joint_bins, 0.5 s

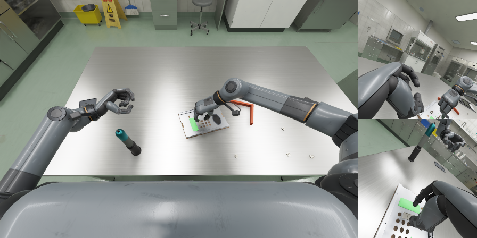R joints 40 61 -63 93 -74 51 108, 458 -114 67, 0 0 -100, -4 100 0, 12, tips 17 27 124, 25 66 125, 6 44 73, -13 40 66. L joints -22 46 6 127 114 -41 -1, 440 178 216, 0 -94 -34, -97 9 -24, 4, tips 17 -31 108, 25 -61 109, 6 -43 75, -13 -40 67. Torso joints 671. Base. Head 0 60. Camera 117 0 649, 50 0 -87, 0 -100 0

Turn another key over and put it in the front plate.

129 129 129 129 128 129 129 37 128 127 128 128 131 129 128 128 128 128 128 129 128 128 128 128 128 128 128 11 128 128 128 128 128 128 128 128 128 128 128 128 128 128 128 128 128 128
